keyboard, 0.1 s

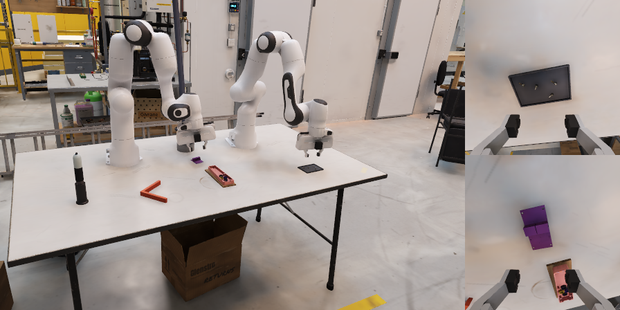R -148 655 1726, 15 99 -6, 96 -13 26, 56. L 453 662 1728, 0 100 0, 95 0 31, 56. Camera 746, 2 37 93, 100 -5 0

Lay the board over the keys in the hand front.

R> a6 r1 w8 k1 q3
